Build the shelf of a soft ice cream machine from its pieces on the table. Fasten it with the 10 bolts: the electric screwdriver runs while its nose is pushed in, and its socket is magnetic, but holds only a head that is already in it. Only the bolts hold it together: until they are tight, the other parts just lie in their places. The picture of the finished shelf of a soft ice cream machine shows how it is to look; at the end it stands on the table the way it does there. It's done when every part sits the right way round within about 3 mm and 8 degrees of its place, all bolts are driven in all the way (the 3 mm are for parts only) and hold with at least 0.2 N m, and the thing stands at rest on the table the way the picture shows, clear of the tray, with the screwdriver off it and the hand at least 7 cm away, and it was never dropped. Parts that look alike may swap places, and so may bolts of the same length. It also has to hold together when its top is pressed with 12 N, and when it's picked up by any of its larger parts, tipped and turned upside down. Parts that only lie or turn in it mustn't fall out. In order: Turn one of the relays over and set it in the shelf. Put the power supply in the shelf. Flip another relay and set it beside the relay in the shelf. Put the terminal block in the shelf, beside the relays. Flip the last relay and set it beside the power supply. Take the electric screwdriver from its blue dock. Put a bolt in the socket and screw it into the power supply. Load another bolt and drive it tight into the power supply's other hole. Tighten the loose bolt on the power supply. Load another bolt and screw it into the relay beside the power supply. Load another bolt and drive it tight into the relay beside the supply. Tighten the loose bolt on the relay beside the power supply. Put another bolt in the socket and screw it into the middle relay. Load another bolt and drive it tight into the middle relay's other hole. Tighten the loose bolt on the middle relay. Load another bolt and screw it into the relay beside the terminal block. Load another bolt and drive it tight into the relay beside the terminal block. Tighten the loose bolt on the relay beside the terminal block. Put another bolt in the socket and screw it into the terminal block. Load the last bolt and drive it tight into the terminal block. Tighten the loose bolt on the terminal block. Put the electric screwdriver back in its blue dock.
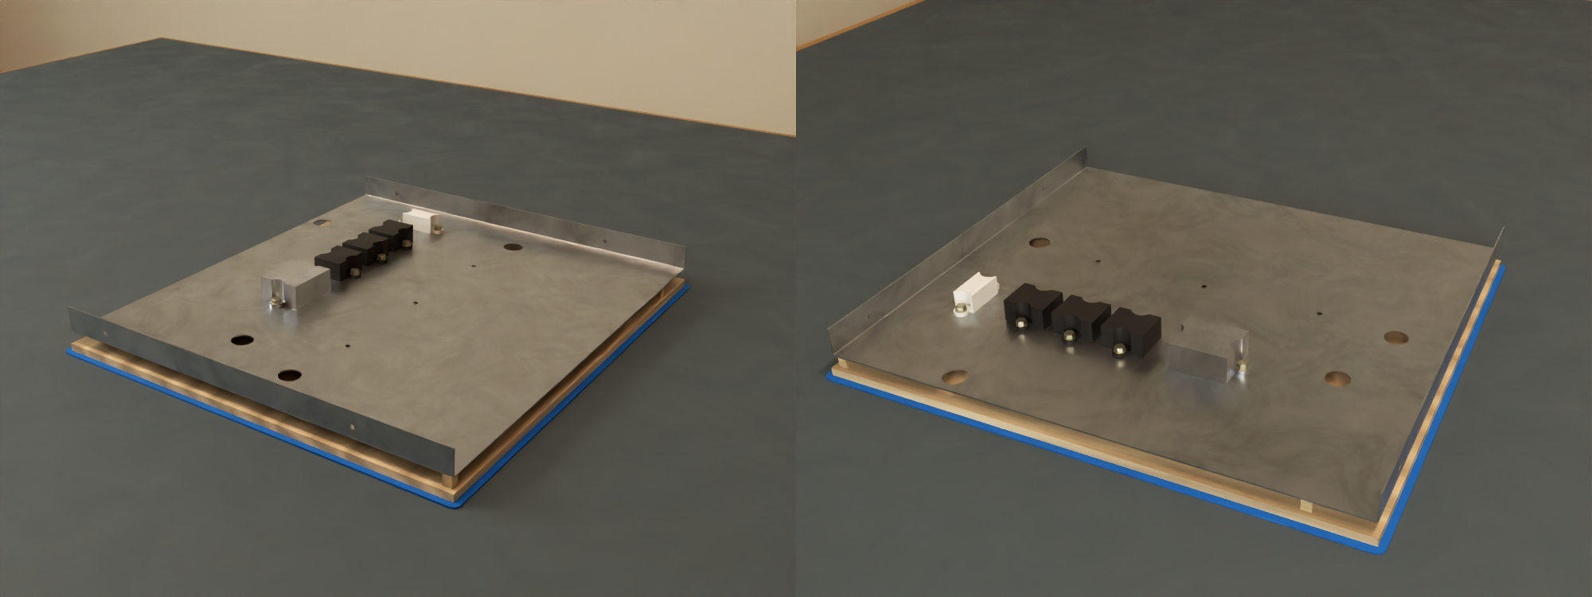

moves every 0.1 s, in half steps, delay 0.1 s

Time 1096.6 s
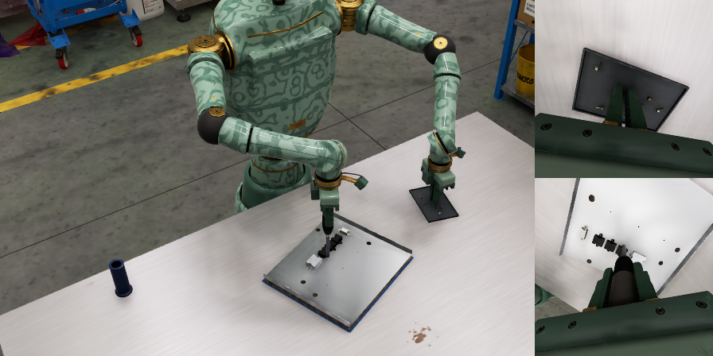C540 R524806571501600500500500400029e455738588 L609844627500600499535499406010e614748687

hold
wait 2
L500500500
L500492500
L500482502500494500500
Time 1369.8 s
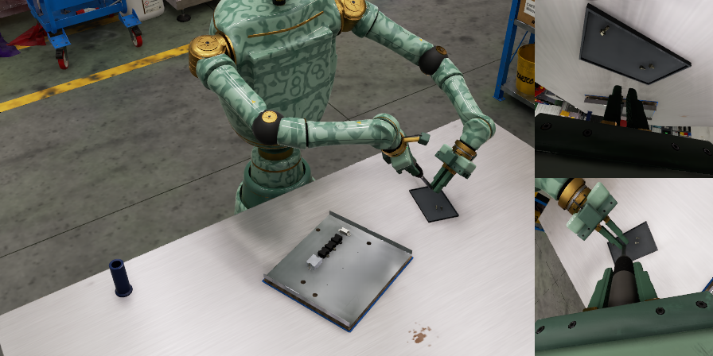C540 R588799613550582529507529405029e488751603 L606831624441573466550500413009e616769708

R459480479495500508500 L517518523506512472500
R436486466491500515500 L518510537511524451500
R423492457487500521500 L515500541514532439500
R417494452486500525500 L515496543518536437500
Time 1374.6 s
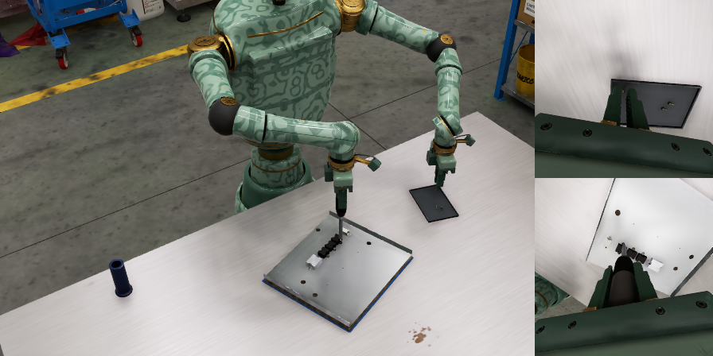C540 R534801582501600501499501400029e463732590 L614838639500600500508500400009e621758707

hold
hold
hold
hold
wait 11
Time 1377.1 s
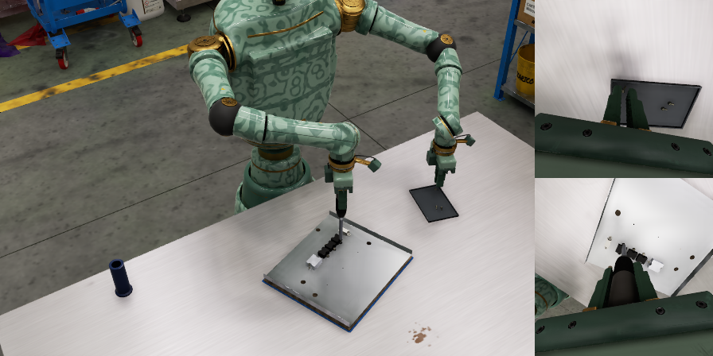C540 R534802582501600501499501400029e463732590 L614838639500600500508500400009e621758707

R498504502
R498504502
hold
R500502500
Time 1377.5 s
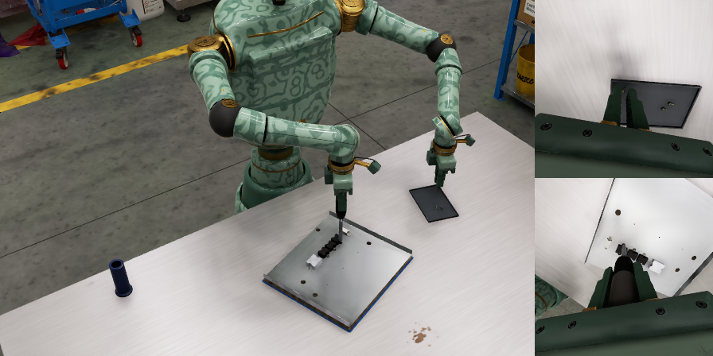C540 R534804583501600501499501400029e463733590 L614838639500600500508500400009e621758707

R500498500
hold
hold
hold
hold
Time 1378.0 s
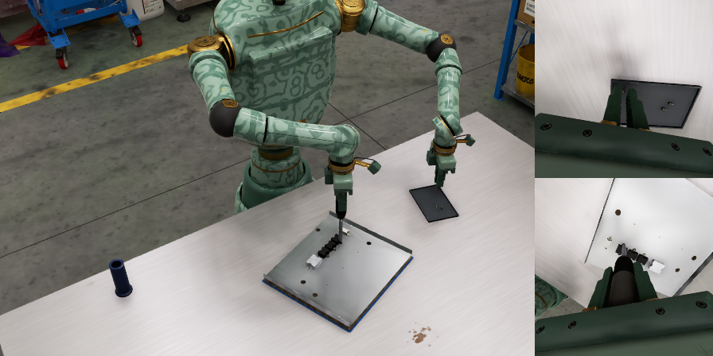C540 R534804583501600501499501400029e463733590 L614838639500600500508500400009e620758707

hold
hold
hold
hold
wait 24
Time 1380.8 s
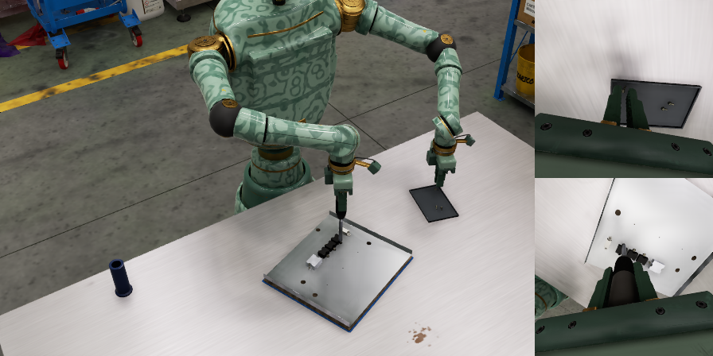C540 R534804583501600501499501400029e463733590 L614838639500600500508500400009e621758707

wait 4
R500496502
hold
R500498502
hold
R500500502
R500500500
R500502500
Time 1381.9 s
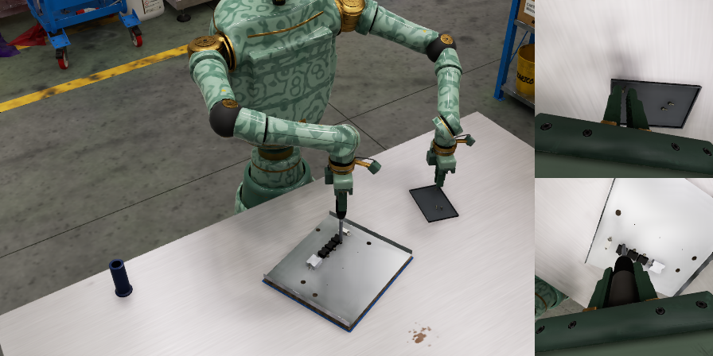C540 R534804583501600501499501400029e463733590 L614838639500600500508500400009e621758707

R500504502
R500504502
R498502502
R498502500
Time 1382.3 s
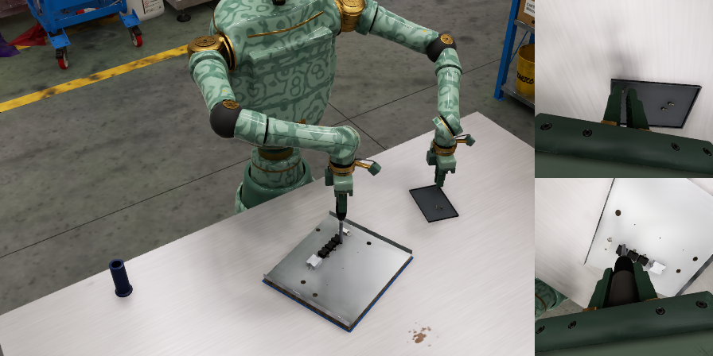C540 R534805583501600500499500400029e464734590 L614838639500600500508500400009e620758707

R500502500
hold
R500498500
hold
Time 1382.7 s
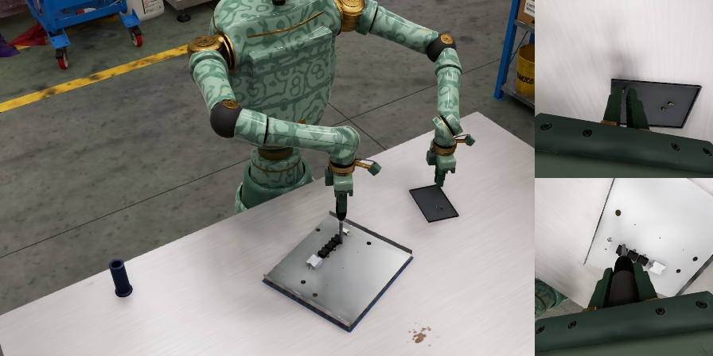C540 R534805583501600501499501400029e464734590 L614838640500600500508500400009e620758707

hold
hold
hold
hold
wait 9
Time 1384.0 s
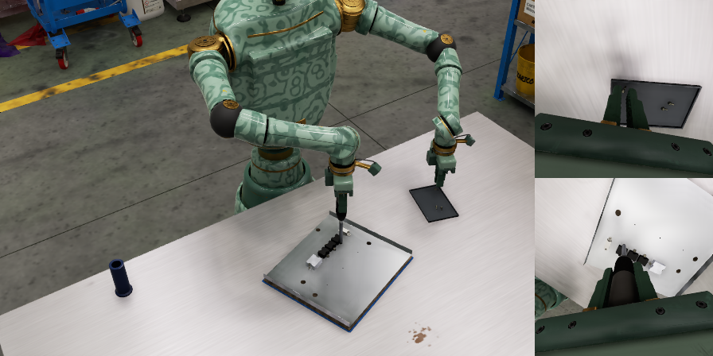C540 R534805583501600501499501400029e464734590 L614838639500600500508500400009e621758707

hold
hold
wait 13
R500498502
R500502502
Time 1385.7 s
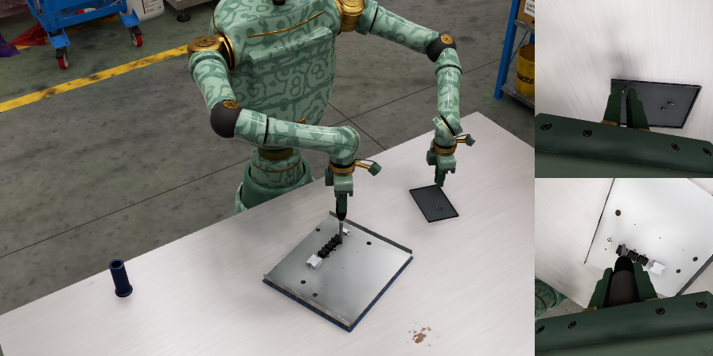C540 R534805583501600501499501400029e464734590 L614838639500600500508500400009e621758707

R498506502
R498508500
R500508500
hold
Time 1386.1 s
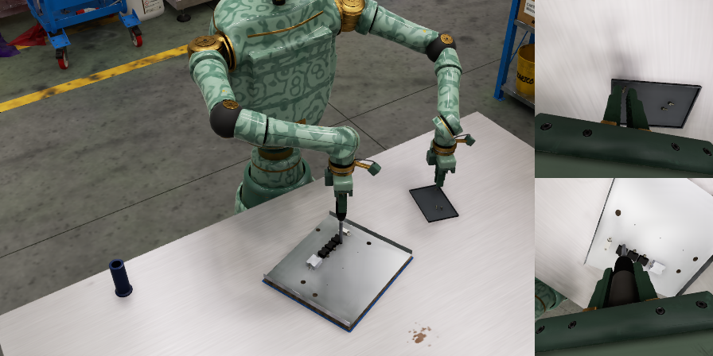C540 R534805583501600500499500400029e463734590 L614838640500600500508500400009e620758707

hold
hold
hold
hold
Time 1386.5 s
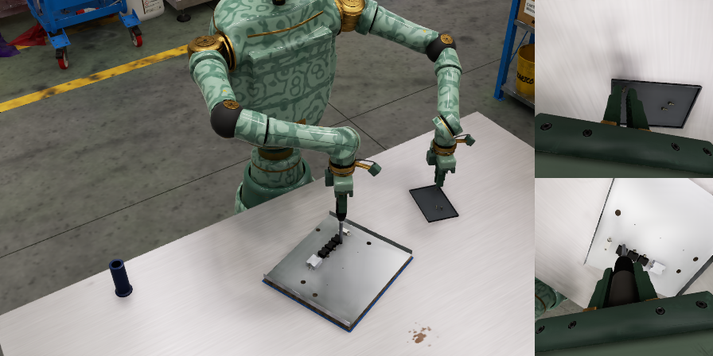C540 R534806583501600501499501400029e464734590 L614838640500600500508500400009e620758707

hold
hold
L498504500
L492512497
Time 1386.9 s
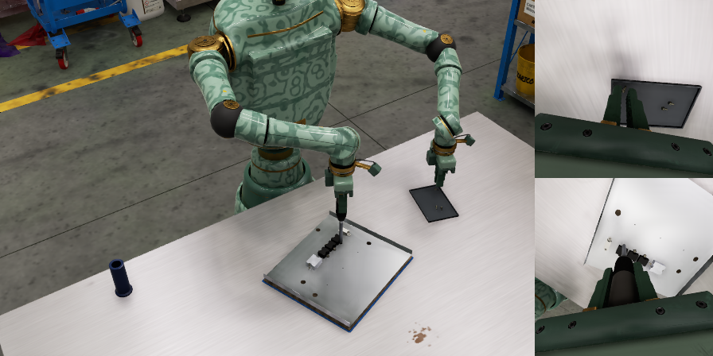C540 R534806583501600501499501400029e464734590 L614838640500600500508500400009e620758707

L490516497
L490518497
L492518499
L496514500498500498500
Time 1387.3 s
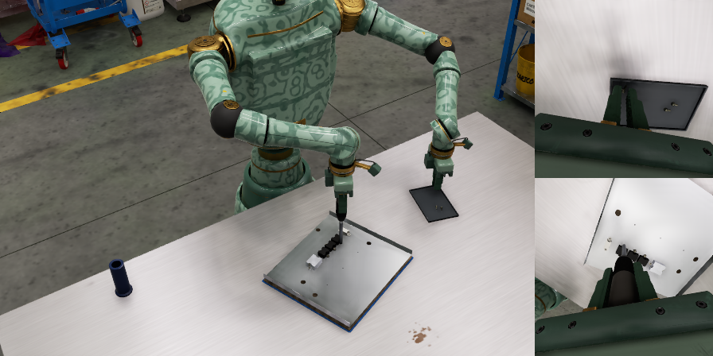C540 R534806583501600501499501400029e464734590 L612842639500600500508500400009e619760706

L500508500
L500506500
L500504502
L500502502
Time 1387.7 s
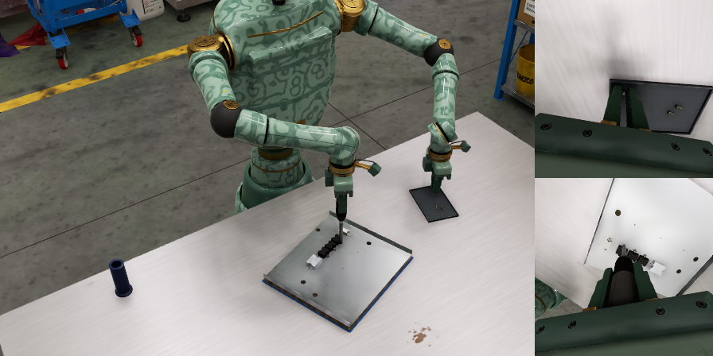C540 R534806583501600501499501400029e464734590 L612844639501600500508499400009e619762706

hold
L500502500500500500503
L500502500502500500503
L500502502502500500497
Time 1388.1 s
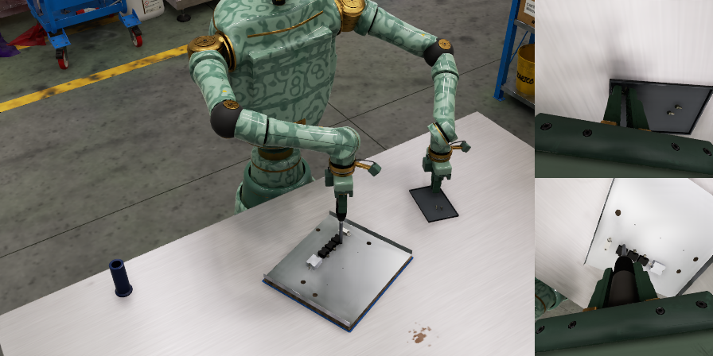C540 R534806583501600500499500400029e464734590 L612844639501600499508499400012e619762706

hold
hold
L500502502500500500497
hold
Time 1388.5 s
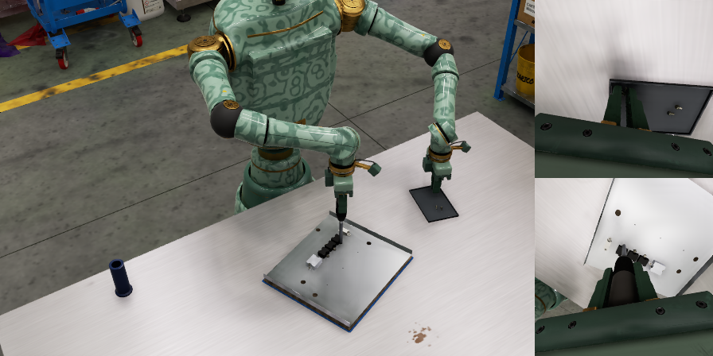C540 R534806583501600500499500400029e464734590 L612844639500600500508500400009e619762706

hold
L500502500
hold
hold
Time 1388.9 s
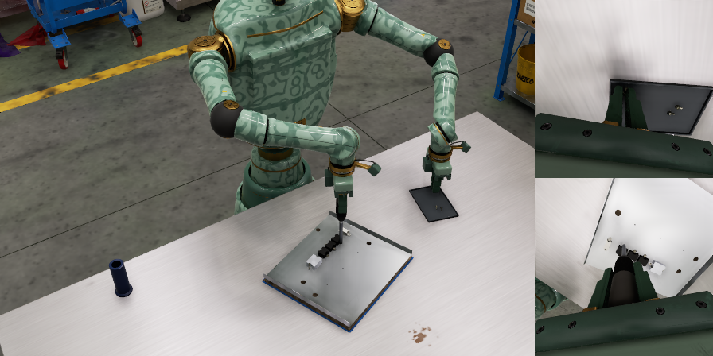C540 R534806583501600500499501400029e464734590 L612844639500600500508500400006e619762706

hold
hold
hold
hold
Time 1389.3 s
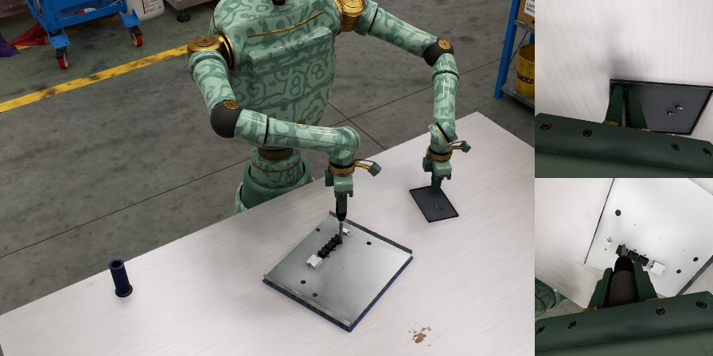C540 R534806583501600500499500400029e464734590 L612844639500600500508500400006e619762706

hold
L498494500
L496484498
L487484491
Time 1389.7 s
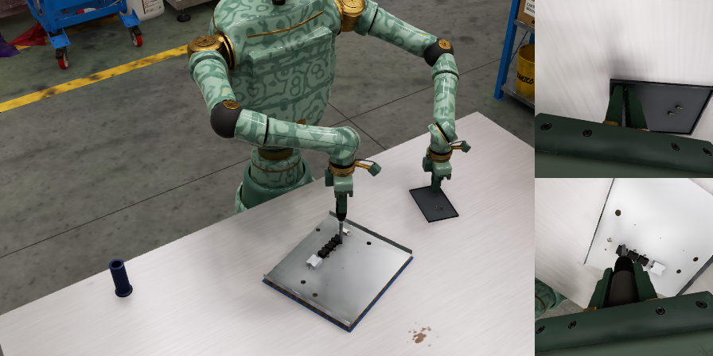C540 R534806583501600501499501400029e464734590 L612844639500600500507500400006e619761706

L469494484
L469506486
L486512495500500500505
L498512500
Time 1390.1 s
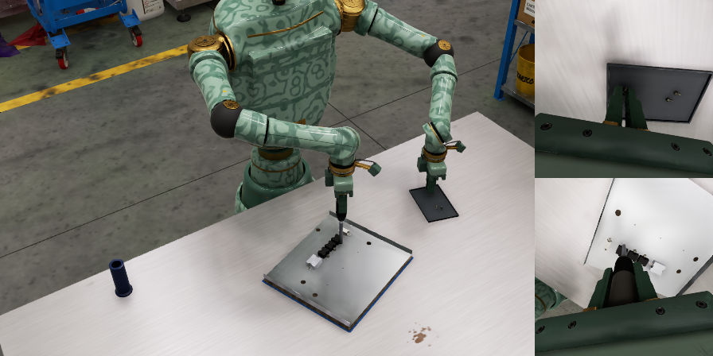C540 R534806583501600501499501400029e464734590 L607842637500600500507500400006e618761703

L500506500
hold
hold
hold
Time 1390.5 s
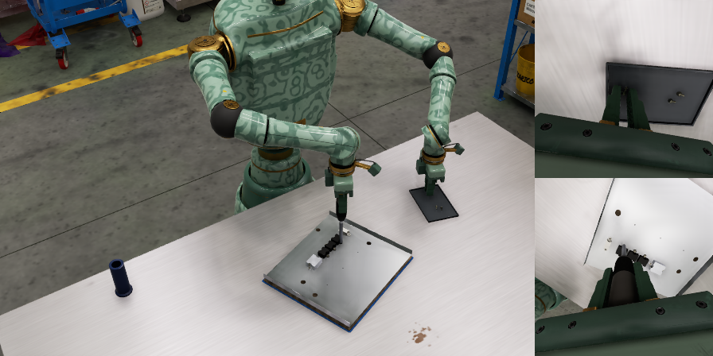C540 R534806583501600501499501400029e464734590 L607844637500600500508500400011e618762703

hold
L500494500
L500484500500502500503
L506480498500514500503
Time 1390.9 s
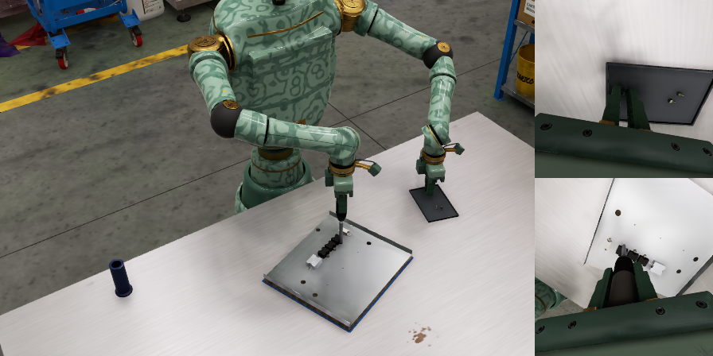C540 R534806583501600501499501400029e464734590 L607844637500600500508500400011e618762703

L514480499500532500497
L516486499500536500500
L512490497500528500500
L506494498500516500500
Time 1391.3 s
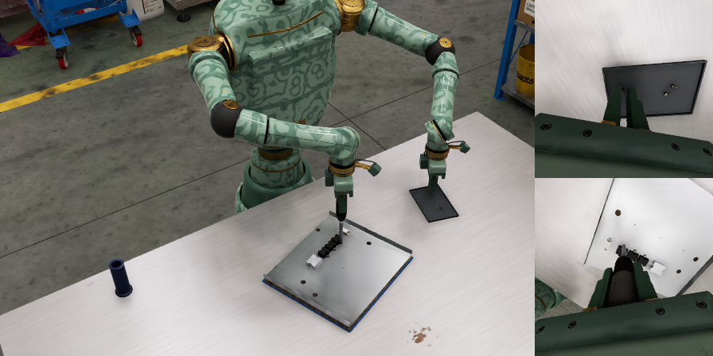C540 R534806583501600501499501400029e464734590 L609840636501600500489500401009e619759703

L502498500500506500500
hold
hold
hold
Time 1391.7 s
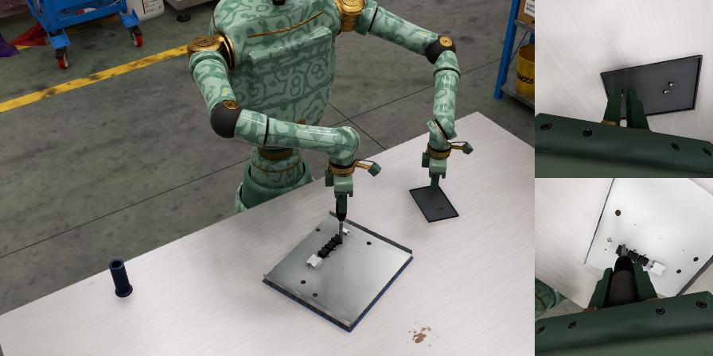C540 R534806583501600501499501400029e464734590 L610839636500600500481500402009e619758703

hold
hold
hold
hold
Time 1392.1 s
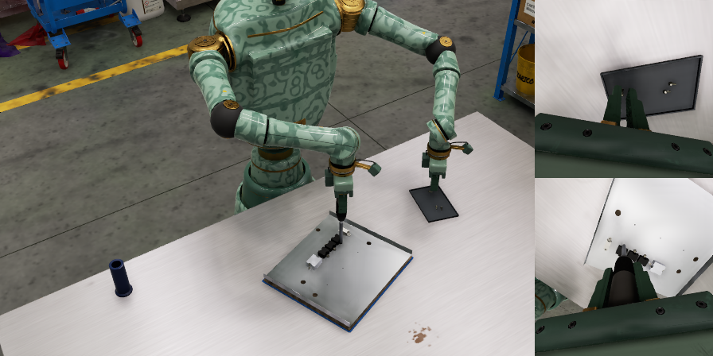C540 R534806583501600501499501400029e464734590 L610839636501600500482500402009e619758703

hold
hold
hold
hold
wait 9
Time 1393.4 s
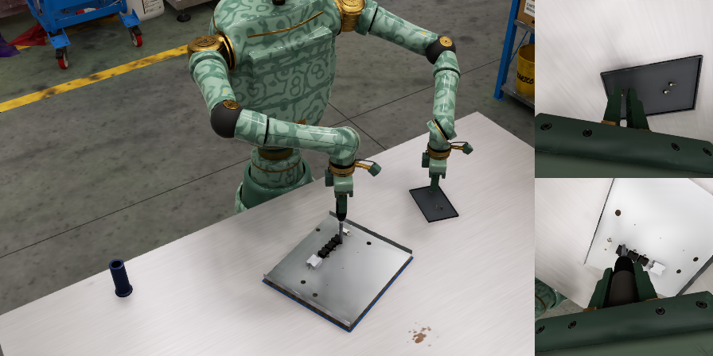C540 R534806583501600501499501400029e464734590 L610839636501600500482500402009e619758703

hold
hold
hold
hold
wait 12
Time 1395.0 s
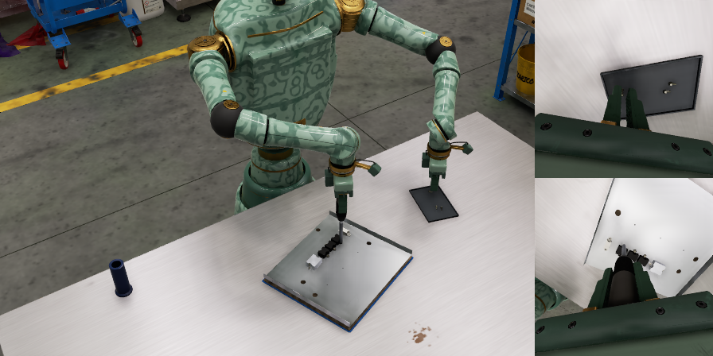C540 R534806583501600501499501400029e464734590 L610839636501600500482500402009e619758703

hold
hold
hold
hold
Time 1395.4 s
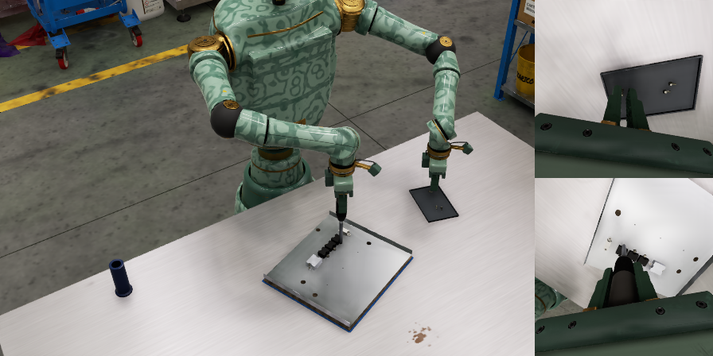C540 R534806583501600501499501400029e464734590 L610839636501600500482500402009e619758703

hold
hold
hold
hold
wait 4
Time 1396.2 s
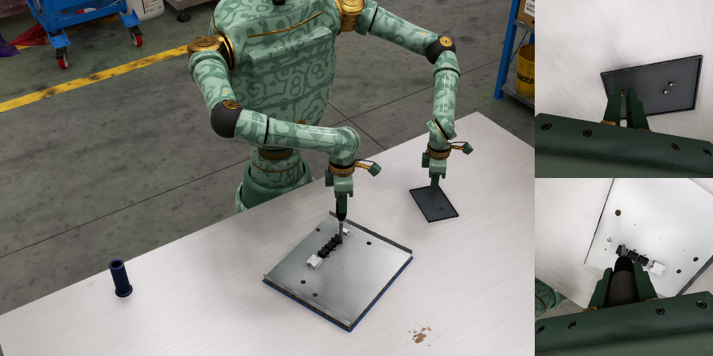C540 R534806583501600501499501400029e464734590 L610839636501600500482500402009e619758703

hold
hold
hold
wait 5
L500506500500498500500
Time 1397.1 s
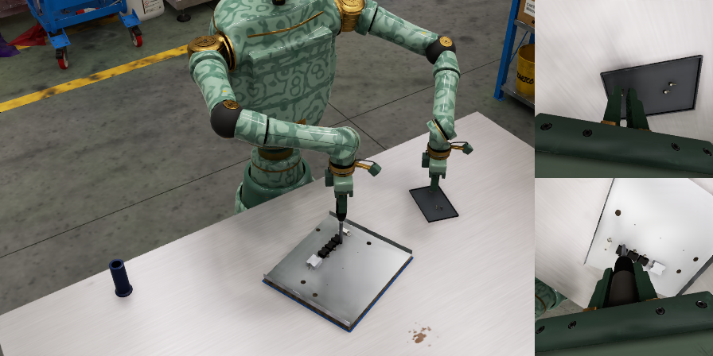C540 R534806583501600501499501400029e464734590 L610839636501600500482500402009e619758703

L498512500500496502500
L498516502500494502500
L500516502500494500500
L500512502
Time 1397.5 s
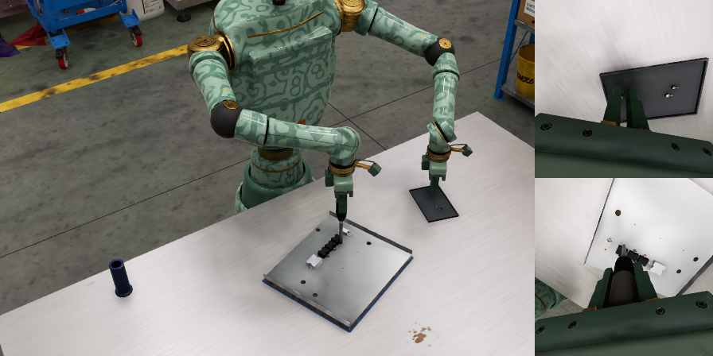C540 R534806583501600501499501400029e464734590 L610842636500600500485500401009e619759703

L502508500
L502506500
L500506500
hold
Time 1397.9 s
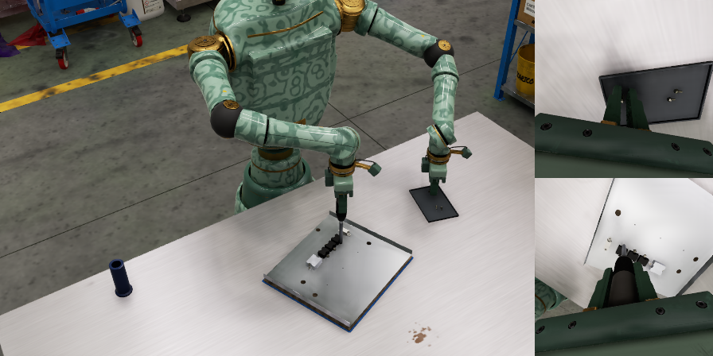C540 R534806583501600501499501400029e464734590 L610844636500600500486500401009e618761703

hold
L500502500502500500503
L500502500500500500503
L500502498500500500497
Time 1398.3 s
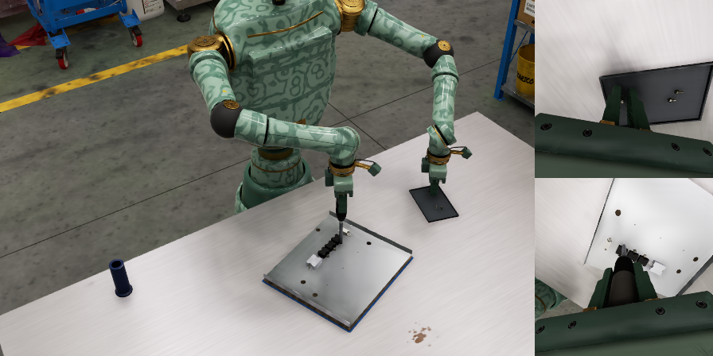C540 R534806583501600500499500400029e464734590 L610844636500600500486500401012e618761702

L500502500500500500495
L498502500
hold
hold
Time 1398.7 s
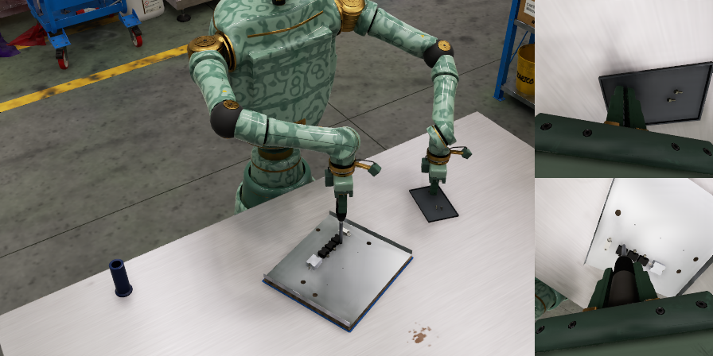C540 R534806583501600501499501400029e464734590 L610844636500600500486500401004e618761702

L500502500500500500495
hold
hold
hold
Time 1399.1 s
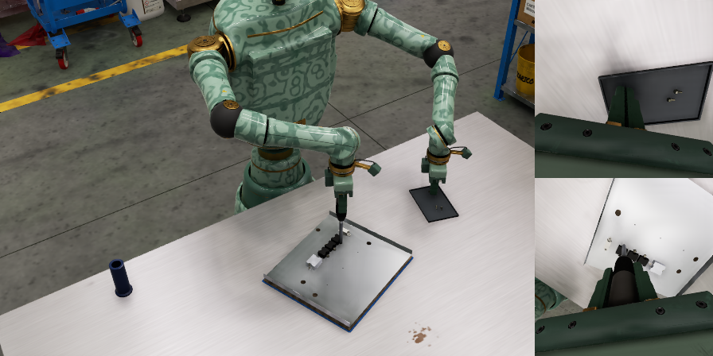C540 R534806583501600501499501400029e464734590 L610844636500600500486500401002e618761702

hold
hold
hold
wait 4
L500500502
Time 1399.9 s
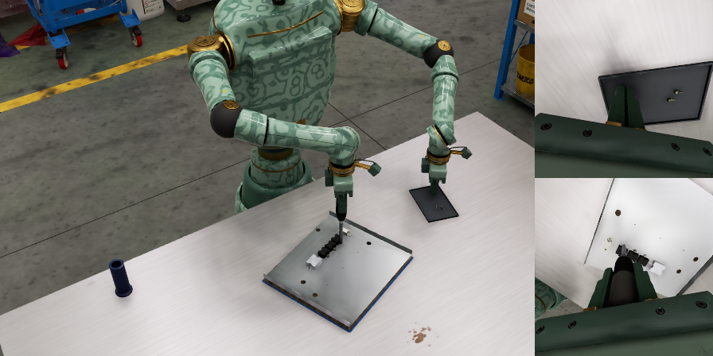C540 R534806583501600501499501400029e464734590 L610844636500600500486500401002e618761702

R500494500 L500494502
R500480500 L500484500500498502500
R508464505500500498500 L500474494495488512500
R517448511502500494500 L499470488488474527500
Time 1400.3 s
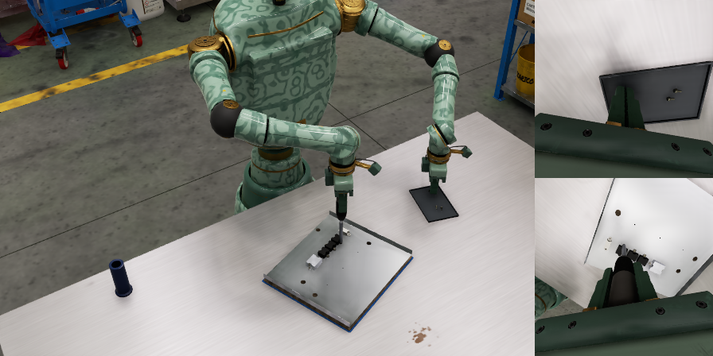C540 R534804583501600501499501400029e463733590 L610843636499600500486500401002e619760703

R544462529509500487500 L501478482483464539500
R575482545513500479500 L503488478483460545500
R589494556516500475500 L503492478485458549500
R590496560516500473500 L501492478489458551500
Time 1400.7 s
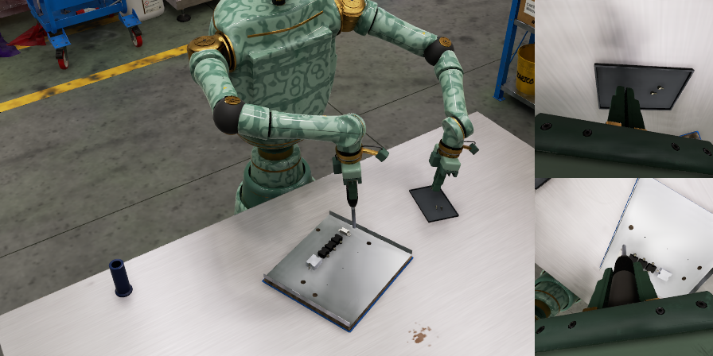C540 R542797587509600505499505400029e467733591 L610838633479597489508491401002e619762708

R590494558516500471500 L499490478493462552500
R593494556516500471500 L500486476495466550500
R593492556516500471500 L497482482498476538500
R591490556516500471500 L491482489499488520500
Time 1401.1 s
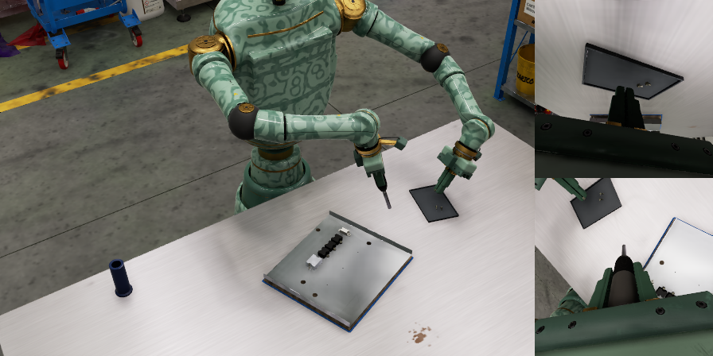C540 R564796600530594518502518402029e476740594 L611836627447579470544496410002e617768708

R583496552514500473500 L492488493499494508500
R577504545512500477500 L496494498500498502500
R558514532509500485500
R533520518
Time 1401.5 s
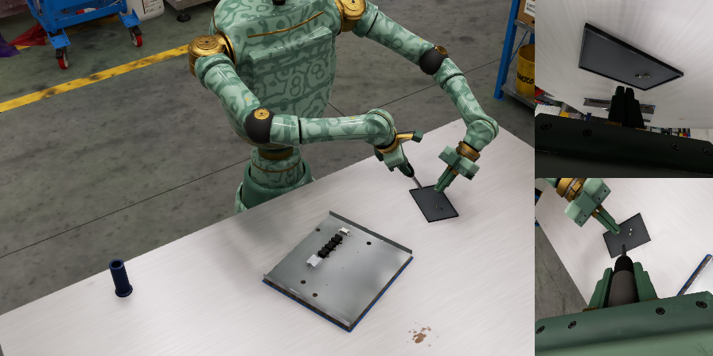C540 R583796611547584528507528404029e485748600 L609833625441574466550500413002e616768707

R513514509
hold
hold
hold
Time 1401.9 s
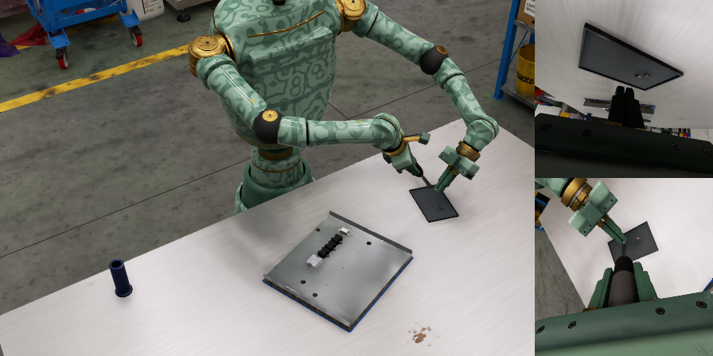C540 R588799613550582529508529405029e489751603 L609833625441574466549500413002e616768707

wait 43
L498498502
L494496500
L488494497
L486492497
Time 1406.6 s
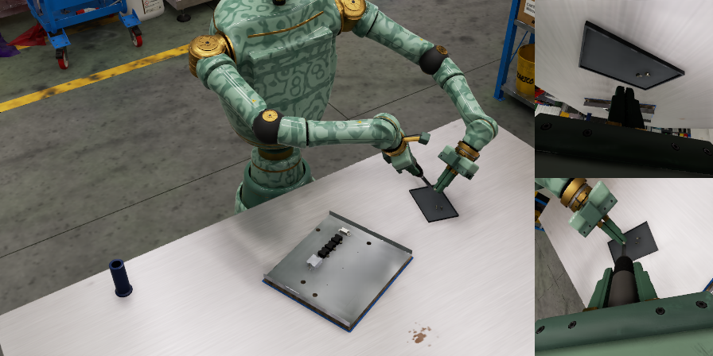C540 R588799613550582529508529405029e489751603 L609833625441574467549500413002e616768707

L488492499
L492492499
L494492500
L496494500
